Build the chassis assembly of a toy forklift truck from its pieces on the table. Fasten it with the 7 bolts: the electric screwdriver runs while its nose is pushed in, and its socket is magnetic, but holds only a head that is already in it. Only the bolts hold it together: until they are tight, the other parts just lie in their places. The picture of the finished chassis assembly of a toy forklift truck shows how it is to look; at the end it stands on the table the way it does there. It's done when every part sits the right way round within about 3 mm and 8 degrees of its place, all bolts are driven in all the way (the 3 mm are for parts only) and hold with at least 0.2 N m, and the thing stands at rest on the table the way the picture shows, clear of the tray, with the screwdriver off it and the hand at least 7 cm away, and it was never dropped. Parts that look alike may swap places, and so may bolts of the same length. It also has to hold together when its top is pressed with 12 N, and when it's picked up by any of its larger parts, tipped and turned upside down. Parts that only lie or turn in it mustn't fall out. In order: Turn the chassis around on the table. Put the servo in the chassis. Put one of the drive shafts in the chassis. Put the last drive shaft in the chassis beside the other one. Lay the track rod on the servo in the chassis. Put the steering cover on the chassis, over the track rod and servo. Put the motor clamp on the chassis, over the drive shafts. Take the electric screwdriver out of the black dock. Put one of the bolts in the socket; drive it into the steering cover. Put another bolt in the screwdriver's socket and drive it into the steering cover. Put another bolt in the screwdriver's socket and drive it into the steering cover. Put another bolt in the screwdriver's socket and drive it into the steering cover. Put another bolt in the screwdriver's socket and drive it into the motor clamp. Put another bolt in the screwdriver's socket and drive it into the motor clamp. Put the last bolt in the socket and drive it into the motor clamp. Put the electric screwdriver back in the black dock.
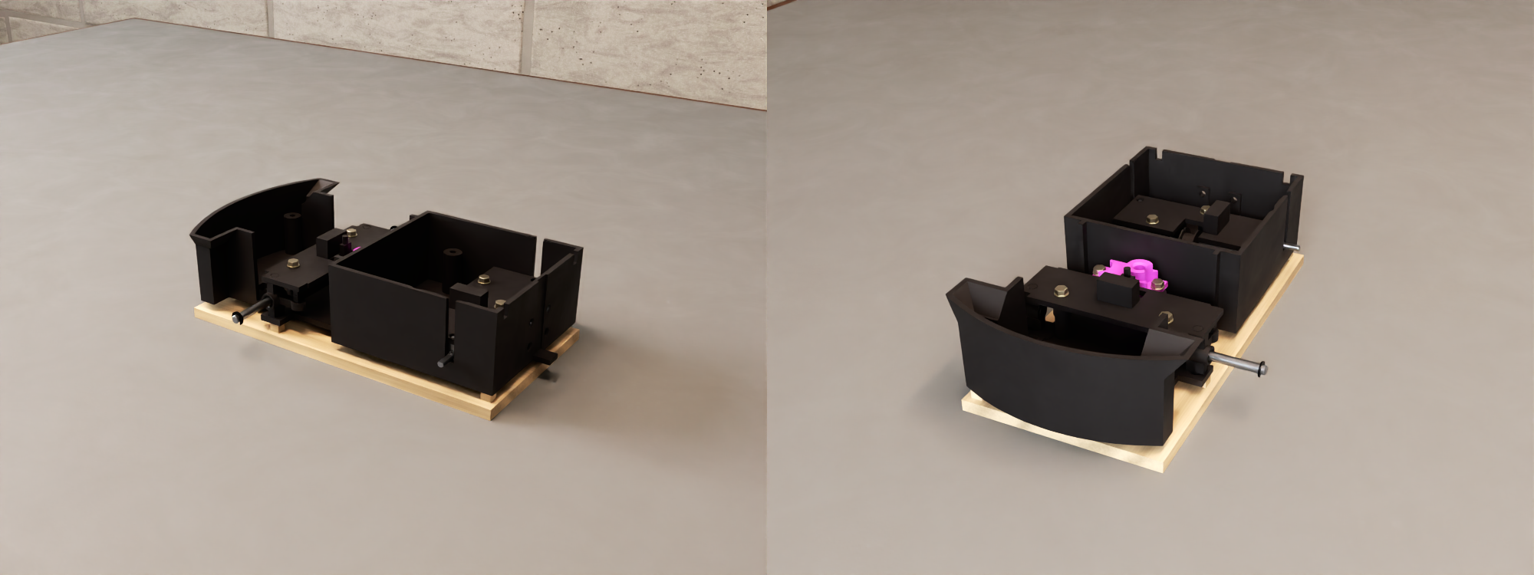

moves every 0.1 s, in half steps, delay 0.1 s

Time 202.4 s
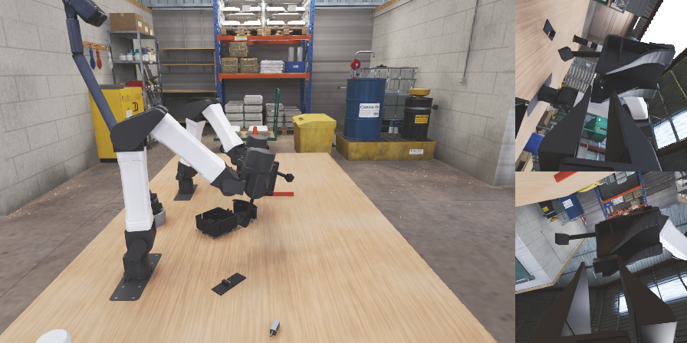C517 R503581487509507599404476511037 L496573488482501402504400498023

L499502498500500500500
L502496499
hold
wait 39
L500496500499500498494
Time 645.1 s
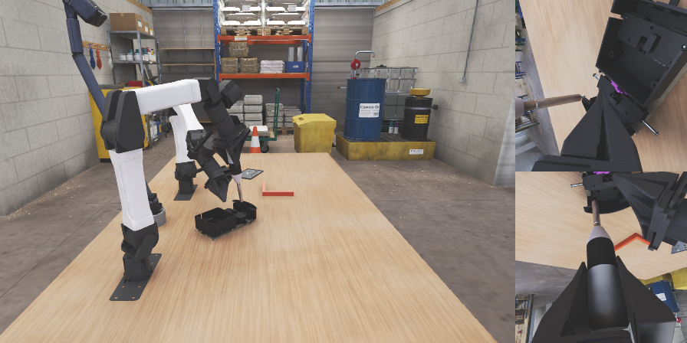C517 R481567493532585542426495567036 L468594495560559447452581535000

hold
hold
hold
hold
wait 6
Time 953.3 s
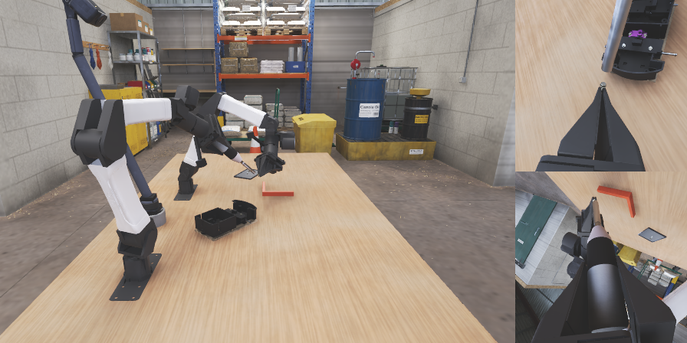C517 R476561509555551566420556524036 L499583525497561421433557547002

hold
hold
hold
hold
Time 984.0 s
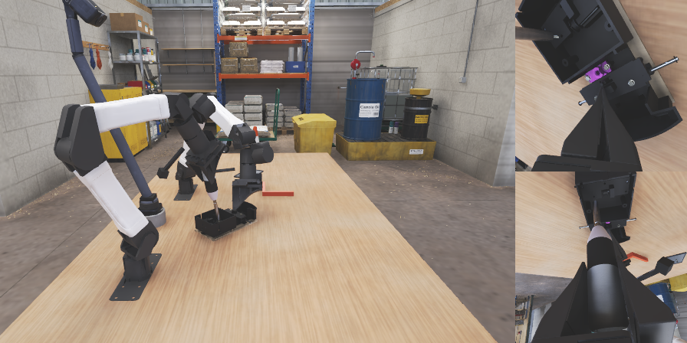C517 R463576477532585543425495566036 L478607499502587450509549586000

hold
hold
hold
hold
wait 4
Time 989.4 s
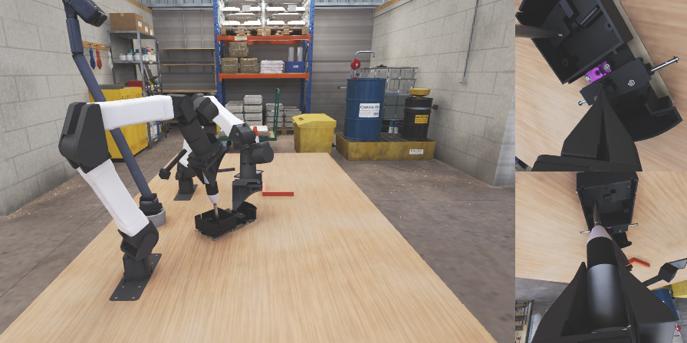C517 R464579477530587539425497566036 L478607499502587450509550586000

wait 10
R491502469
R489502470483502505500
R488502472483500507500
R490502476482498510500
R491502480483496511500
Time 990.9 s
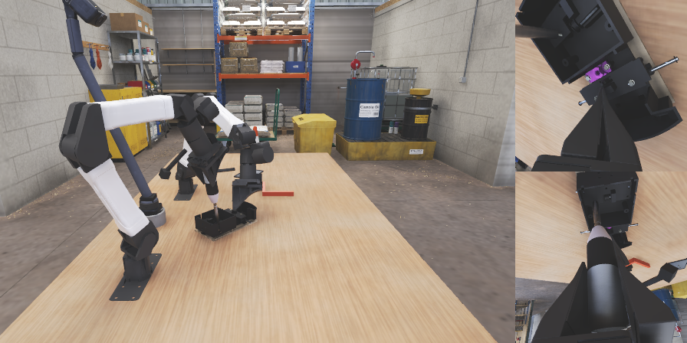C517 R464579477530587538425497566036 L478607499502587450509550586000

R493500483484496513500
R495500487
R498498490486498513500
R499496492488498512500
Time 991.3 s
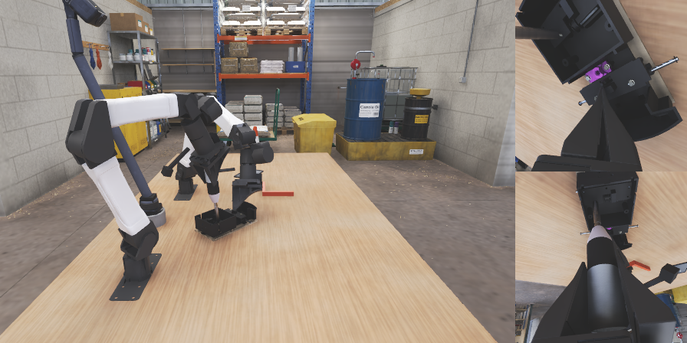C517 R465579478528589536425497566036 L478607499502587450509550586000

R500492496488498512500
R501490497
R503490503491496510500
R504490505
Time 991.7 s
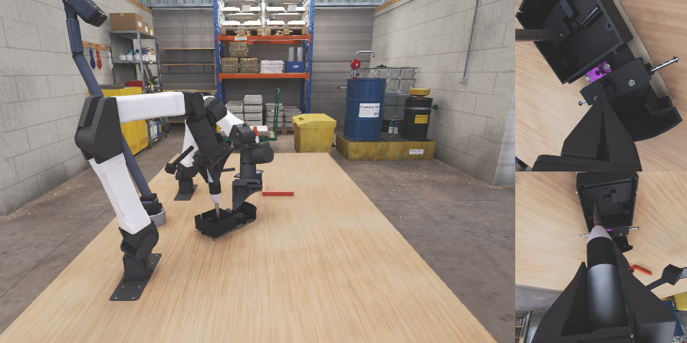C517 R466579480524591533425496566036 L478607499502587450509550586000

R503494503493496509500
R501500497491498510500
R496506491488498514500
R489514483487498514500
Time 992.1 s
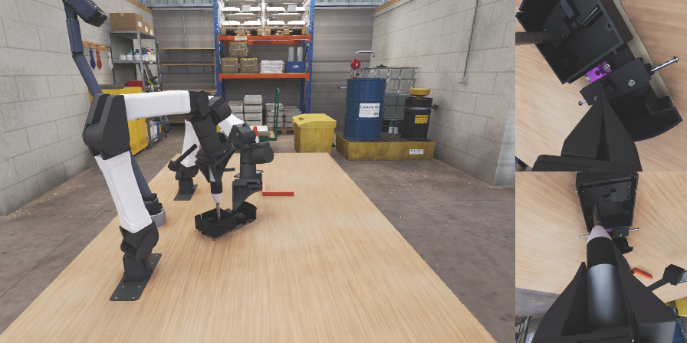C517 R467579481522593530425496566036 L478607499502587450509550586000

R480526474484498518500
R469542463479498522500
R468550459476498525500
R465558458
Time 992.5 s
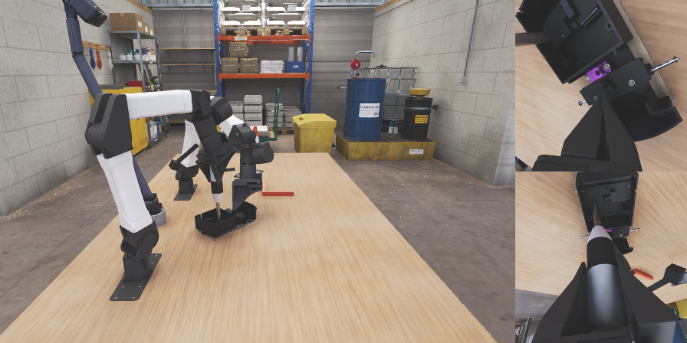C517 R467579481521593530425496566036 L478607499502587450509550586000

R466556460
R467552462477498523500
R467550462479498522500
R467548462
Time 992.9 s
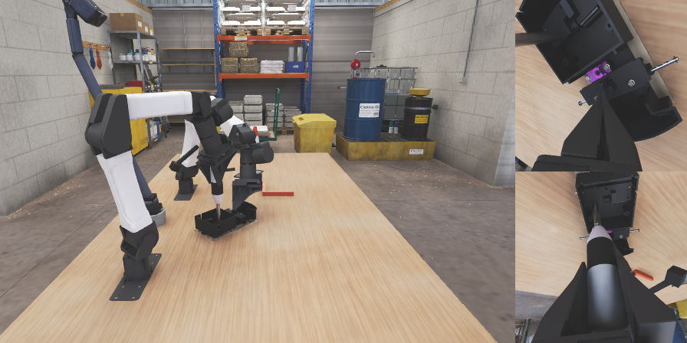C517 R468580481521593530425496566036 L478607499502587450509550586000

hold
hold
R467546462479498522500
hold
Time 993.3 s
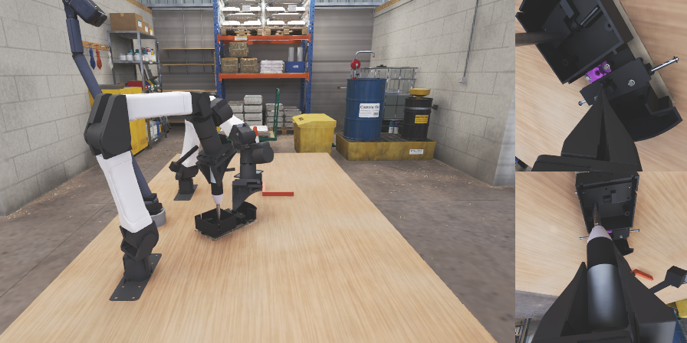C517 R467580481521593530425496566036 L478607499502587450509550586000

hold
R466544460
R466544460478498520500
hold
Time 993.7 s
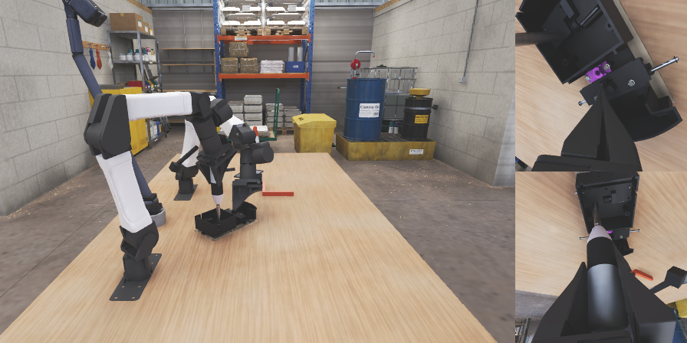C517 R467580481521593530425496566036 L478607499502587450509550586000

R468542459
hold
hold
R466542460
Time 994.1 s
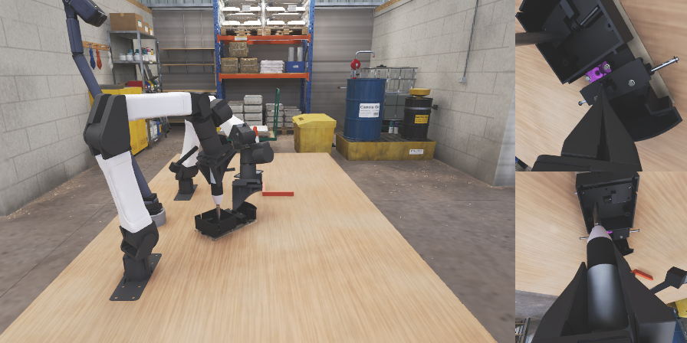C517 R467580481521593530425496566036 L478607499502587450509550586000

R466544460
hold
R466546460
hold
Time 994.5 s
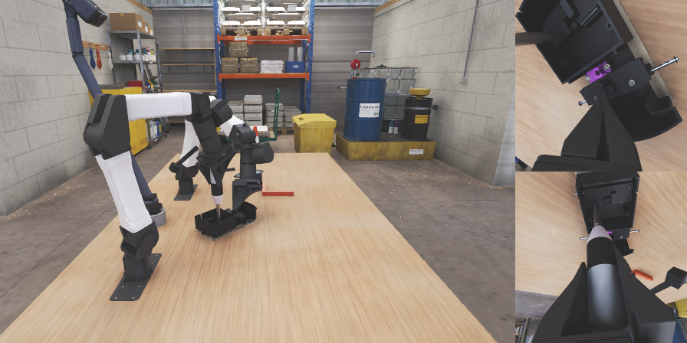C517 R467580481521593530425496566036 L478607499502587450509550586000

hold
hold
hold
R465546458
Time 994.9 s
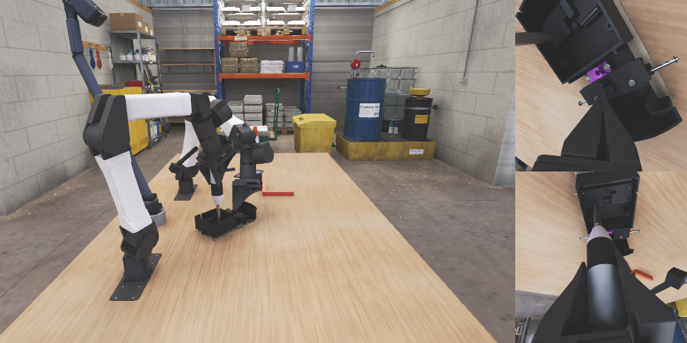C517 R467581481521593530425496566036 L478607499502587450509550586000

hold
hold
hold
hold
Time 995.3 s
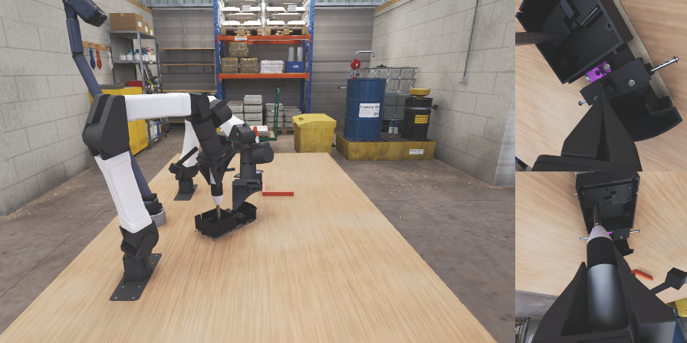C517 R467581481521593531425496565036 L478607499502587450509550586000

hold
hold
hold
hold
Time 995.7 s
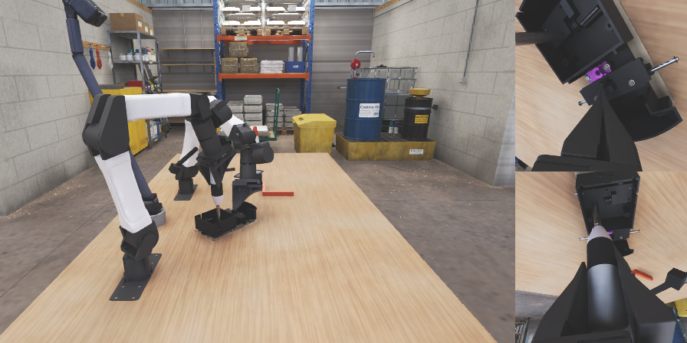C517 R467581481521593531424496565036 L478607499502587450509550586000

R468544459477500523500
hold
hold
hold
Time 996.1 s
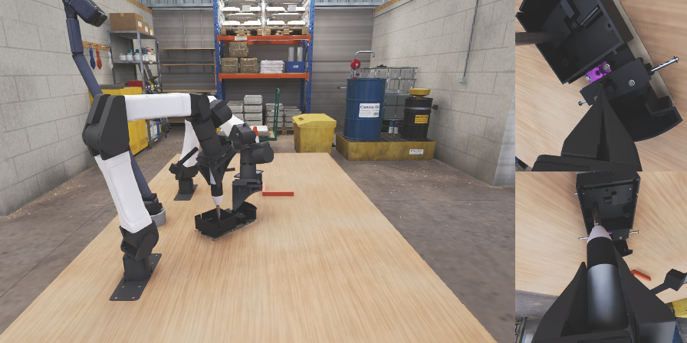C517 R467581481521593531423496564036 L478607499502587450509550586000

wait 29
R473530468482502519500
R489504483492500508500
R498486496498500501500
R503476501499500498500
R503474503501500497500
R502470499499500498500
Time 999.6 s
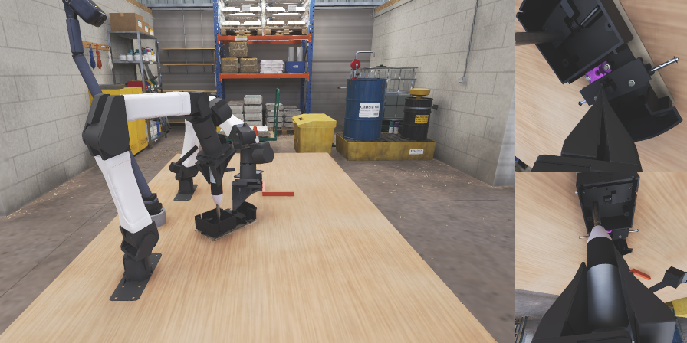C517 R467580481521593532423496564036 L478607499502586450509550586000

R502460499
R504446500501500497500
R507438501503500497500
R509442507506500493500
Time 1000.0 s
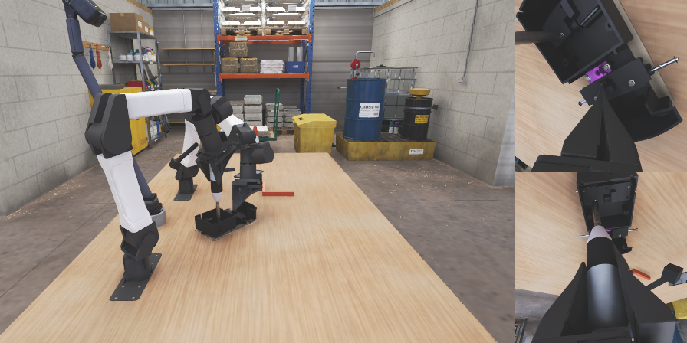C517 R467575481521593531423496564036 L478607499502586450509550586000

R510458509
hold
R509480505
R509482505
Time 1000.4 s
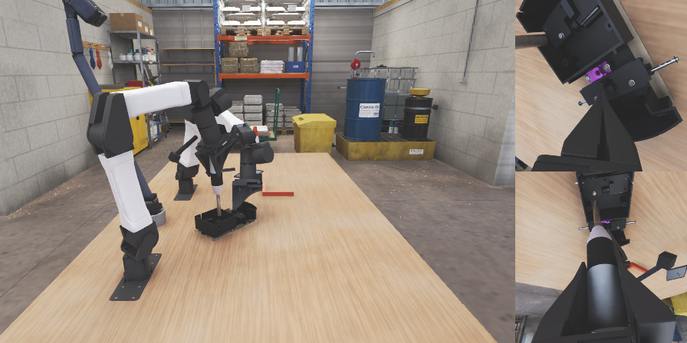C517 R468572481521592532423496564036 L478607499502586450509550586000

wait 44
L488558538524500505500
L491526525517498504500
L494500518509500501500
L498478510502500499500
R523472518509496485500 L500466511501500497500
R540458533512490473500 L505458513504500494500
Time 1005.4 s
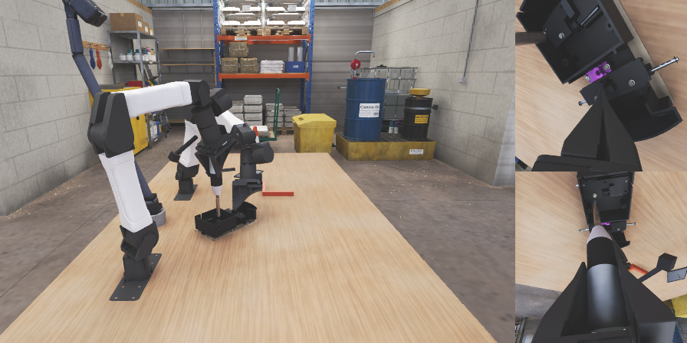C517 R467572481521593531423495564036 L478606499502586449509550586000

R548446542515486463500 L505458522505500491500
R552436545517484458500 L508462529504498490500
R551432548520482455500 L504468540504498490500
R548430547522482454500 L500476550506496493500
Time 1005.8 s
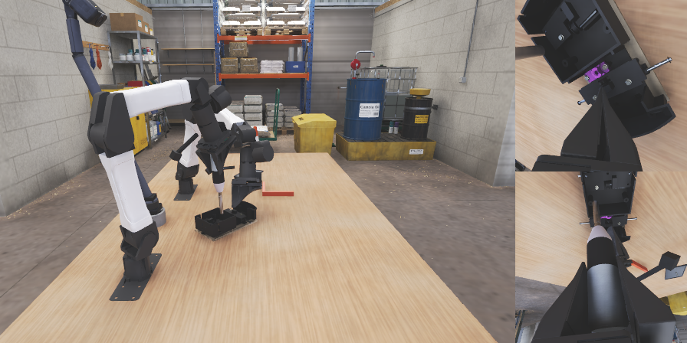C517 R469570482524591533421499561036 L478604500501587451509549587000

R549436549520480450500 L496488578508490494500
R549442553520476446500 L488500609512486497500
R550440561523474440500 L489510637517478499500
R552434567523472436500 L494516650516474497500
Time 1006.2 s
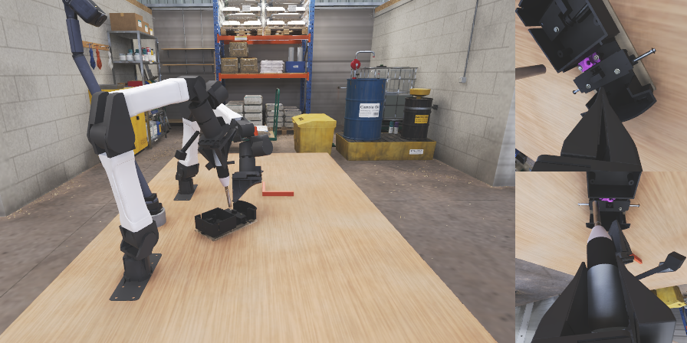C517 R472567488533586539415508553036 L478602509506588452506548588000

R549430568524472433500 L502516653518470497500
R548422573527474430500 L504518653518468497500
R545412574530474428500 L503518651521466498500
R542404573532476428500 L498518649521464498506
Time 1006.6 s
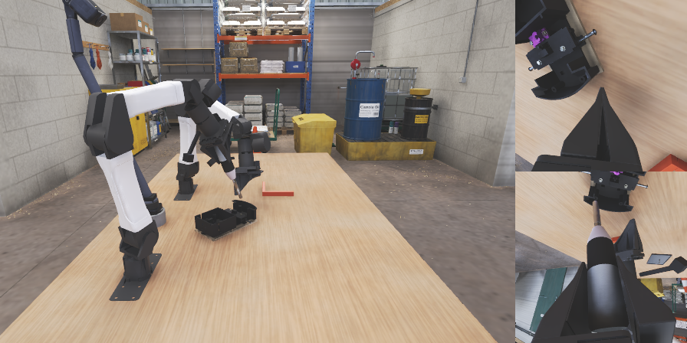C517 R475565495542577548412523541036 L480604531513590459490542590000

R539396572534478427500 L491518647522462500500
R536390569536482426500 L486518647520458502511
R527394564535482429500 L484518646521456504500
R520402557535484433500 L483518650522454506500
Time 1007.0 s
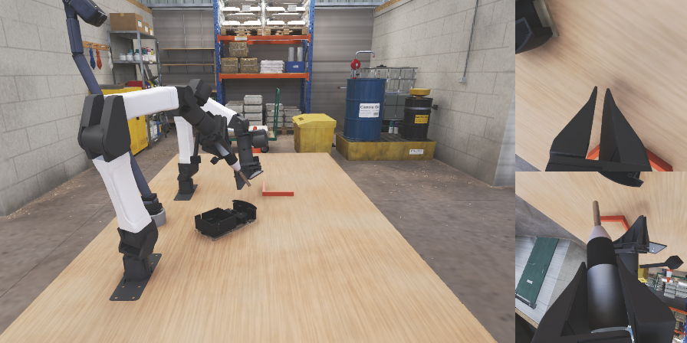C517 R476562503551564558414540531036 L481606552522593470470536589011

R513412547532486443500 L482518651524454510500
R510420535530490453500 L481518649523452512500
R514422527 L485516648521452513500
R515420520 L488514646520452516500
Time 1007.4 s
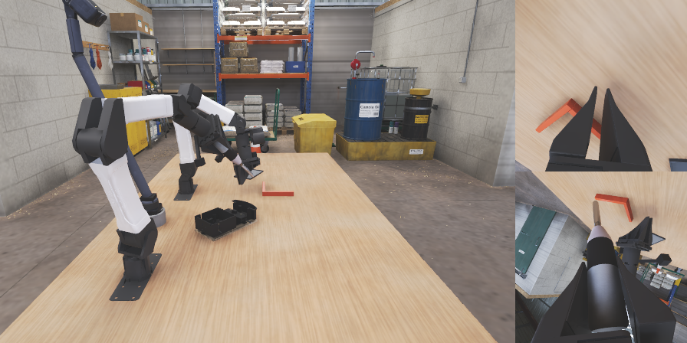C517 R475561507554555564418552525036 L482608571525595482450529582011

R515418515528502473500 L490512645518452516500
L492512645517452519500
R514422512 L490510645515452520500
L482508642513454521500
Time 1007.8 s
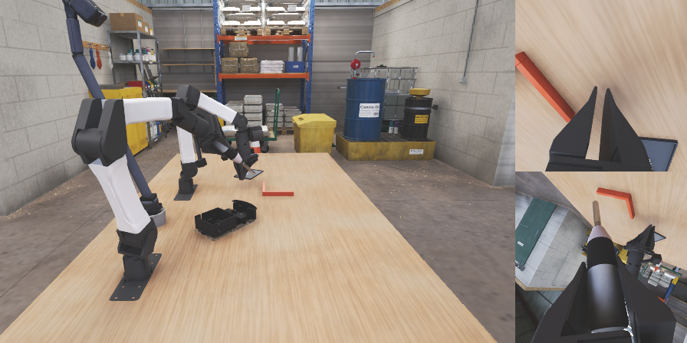C517 R476561509555552565420555524036 L481610592523597495429521567011

L478508638509456522500
L476508632508458523500
L475510630505462522500
L477512629502464521500
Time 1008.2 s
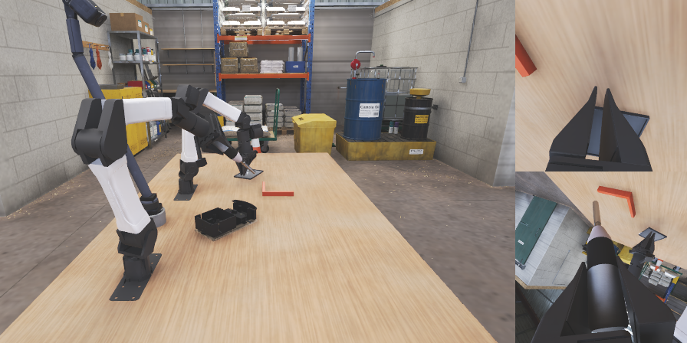C517 R476560509555551566420555524036 L481612615516599505412512546011

L482512632502466519500
L490512630501470517500
L497510616502478514500
L500508593500484511500
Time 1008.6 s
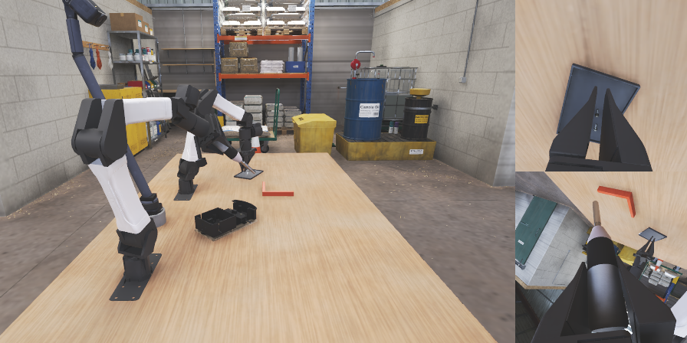C517 R476560509555551566420555524036 L480613635510599509405507530011

L497508560
L491506530498496510500
hold
hold
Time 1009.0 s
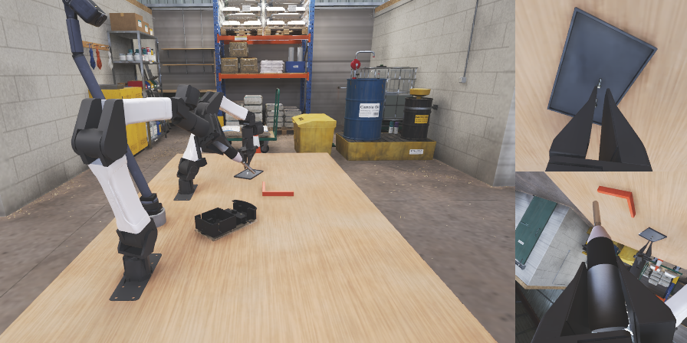C517 R476560509555551566420555524036 L482613645509599511403506525011

L488506503
hold
hold
hold
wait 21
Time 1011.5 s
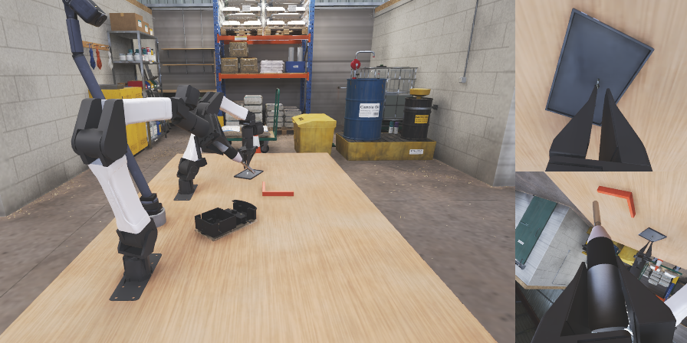C517 R476560509555551566420555524036 L482613645508599510403505525011

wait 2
L492508506
L501520502499498503500
L510538498498496501500
L513548495496494500500
L513554495
L509554492494496501500
L509544492
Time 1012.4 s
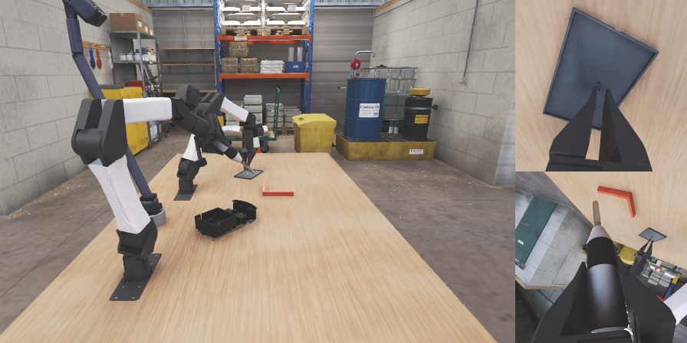C517 R476560509555551566420555524036 L483617644508599509403505523011

L509534492496498500500
hold
hold
hold
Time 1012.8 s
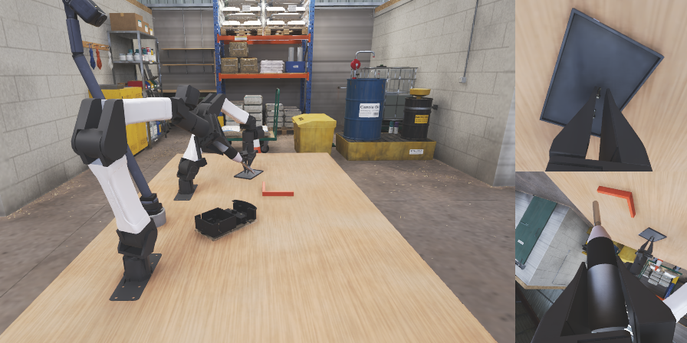C517 R476560509555551566420555524036 L483618644508599509403506523011

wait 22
L507516497497498499500
L509502507503498497500
L512496512507498495500
L512494512507496495500
L512494512
L512496512506496493500
L510496509505496496500
L504496505503498497500
L502496499502500499500
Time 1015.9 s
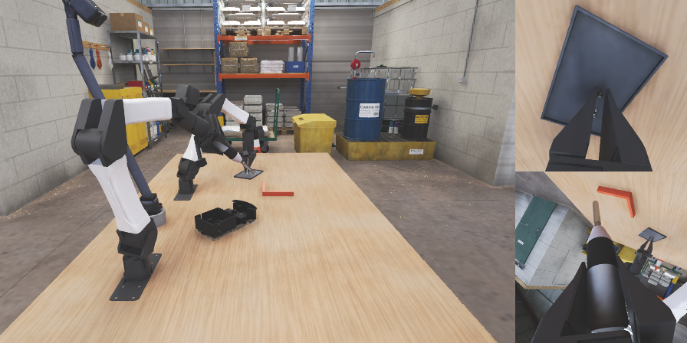C517 R476560509555551566420555524036 L483618645509599510403506522011

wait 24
L500500500500500500500
L498510496498500501500
L499518492495500504500
L499524492
L499526492493500505500
L499528492
L499530492492500506500
hold
hold
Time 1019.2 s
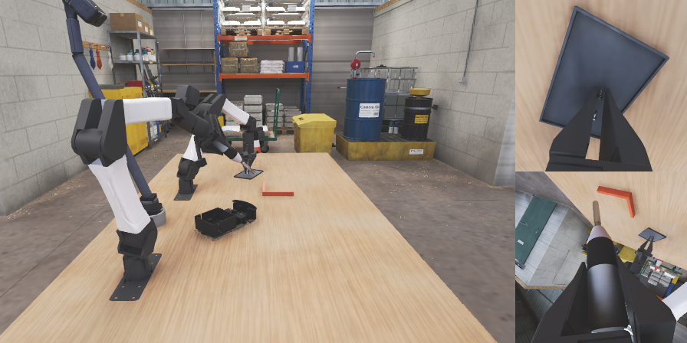C517 R476560509555551566420555524036 L483620644507599509403505522011

L499518494
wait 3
L500516496495500504497
L503508497498500501500
L504498498500500500497
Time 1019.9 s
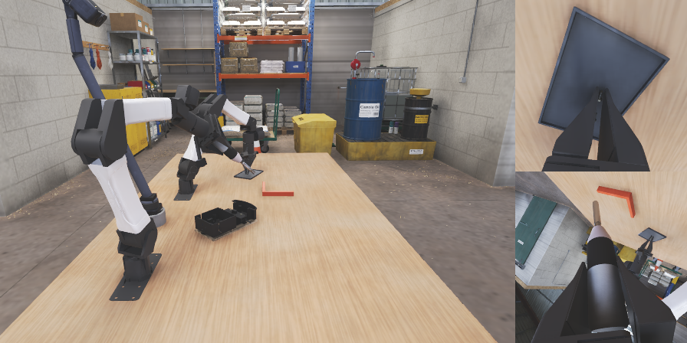C517 R476560509555551566420555524036 L483620644507599509403505522006

L504498498502500499500
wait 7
L504496498
L504480500502494499500
L505464502504488498500
L503454507506474498500
